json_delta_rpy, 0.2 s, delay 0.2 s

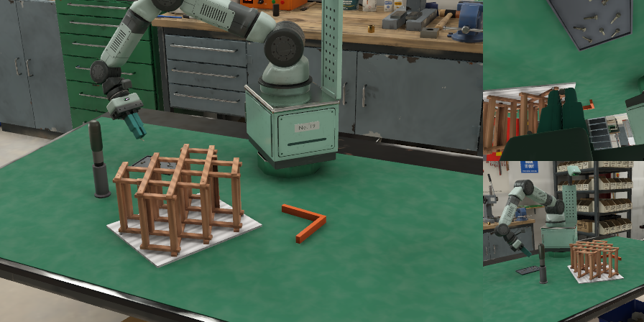R 434 -132 127, -30 60 -74, -88 -47 -2, 6. Camera 739 1894 896, -27 -88 -40, -95 31 -3

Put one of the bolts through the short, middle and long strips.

{"arm": {"position": {"x": 12.1, "y": 36.4, "z": 14.2}, "rotation": {"roll": -6.2, "pitch": -4.2, "yaw": 2.4}, "grip": 0.00}}
